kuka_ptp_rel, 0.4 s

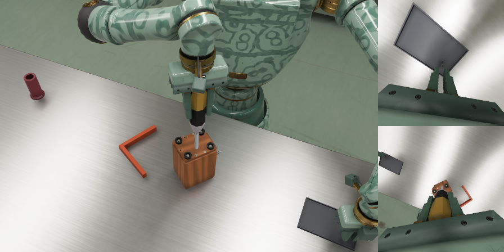R joints 108 23 -71 90 142 -136 96, 531 -87 324, 12 5 -99, 38 -92 0, 33. L joints 87 32 -89 51 112 -92 54, 635 316 34, 0 1 -100, -12 99 1, 12. Torso joints 259. Base. Camera 1066 -32 933, -62 -9 -78, -14 99 0

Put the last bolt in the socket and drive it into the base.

R: GRIP(0.0)
L: PTP_REL {A1 -1.11, A2 0.19, A3 -0.35, A4 0.55, A5 -0.90, A6 1.57, A7 2.92}
